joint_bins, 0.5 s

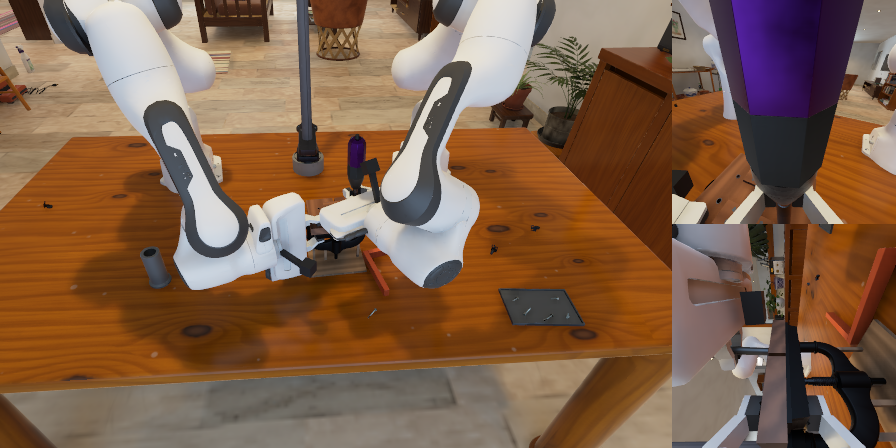R joints 2 41 19 117 79 81 -65, 473 17 133, -40 92 0, -1 0 -100, 34. L joints -5 41 23 103 38 111 39, 442 94 206, -91 -41 -4, -41 91 7, 11. Camera 1118 3 669, -78 6 -63, 7 100 1

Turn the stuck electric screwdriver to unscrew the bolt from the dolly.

128 128 128 128 128 128 128 4 114 100 124 175 174 90 120 1
